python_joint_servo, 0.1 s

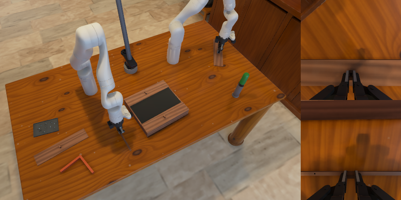R joints 14 37 8 117 -11 27 97, 449 -274 791, 0 0 -100, 100 8 0, 17. L joints -75 36 1 120 -2 24 24, 154 694 794, 0 0 -100, 81 -59 0, 7. Camera 1078 -391 1966, -51 27 -82, 45 89 1
right.servo_j([0.236, 0.650, 0.138, 2.034, -0.192, 0.473, 1.697])
right.gripper.move(0.017)
left.servo_j([-1.308, 0.620, 0.019, 2.094, -0.035, 0.425, 0.412])
left.gripper.move(0.007)

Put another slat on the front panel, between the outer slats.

right.gripper.move(0.000)
left.servo_j([-1.306, 0.610, 0.021, 2.092, -0.034, 0.437, 0.410])
left.gripper.move(0.000)
